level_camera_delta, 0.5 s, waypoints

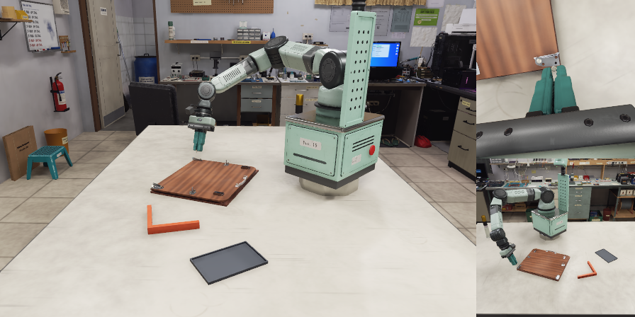R -154 430 1358, -14 92 -36, -94 0 35, 7. Camera 487, 0 33 94, 100 -1 0

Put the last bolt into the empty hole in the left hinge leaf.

R498520494500500500501
